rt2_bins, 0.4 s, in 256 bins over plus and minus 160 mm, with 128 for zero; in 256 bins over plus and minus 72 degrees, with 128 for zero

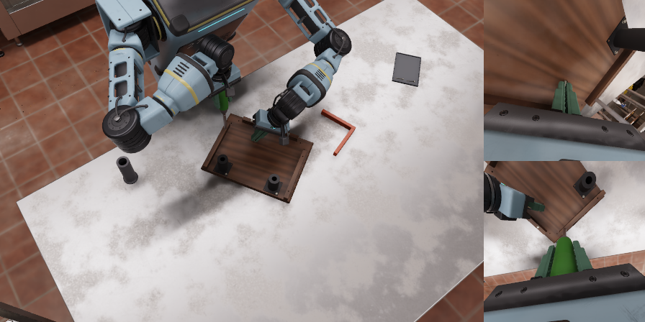R 333 -113 946, 4 2 -100, -1 -100 -2, 33. L 422 -47 791, -27 -39 -88, -51 -72 48, 2. Base. Camera 986 -524 1961, -39 29 -88, 59 81 1

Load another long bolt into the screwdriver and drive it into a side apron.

0 128 128 128 129 128 128 255 128 128 124 128 128 128 254 128 128 128
